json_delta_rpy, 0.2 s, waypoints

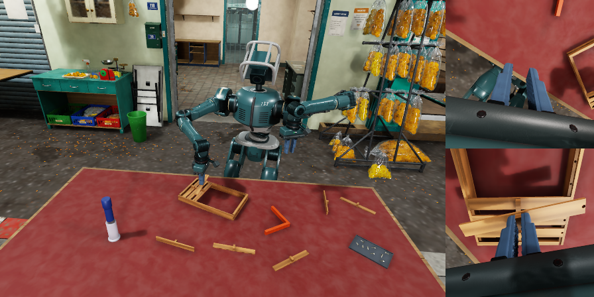R 553 -143 851, -2 0 -100, 100 7 -2, 7. L 399 249 1036, 0 0 -100, 61 -79 0, 21. Base. Camera 1567 300 1625, -84 -28 -47, -33 94 3

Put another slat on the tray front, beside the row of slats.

{"right": {"position": {"x": 2.6, "y": 35.2, "z": -16.0}, "rotation": {"roll": -0.1, "pitch": 0.0, "yaw": -10.9}, "grip": 0.00}, "left": {"position": {"x": 0.2, "y": 0.3, "z": -0.5}}, "base": {"forward": 0.0, "left": 0.3, "turn_left": 0.0}}
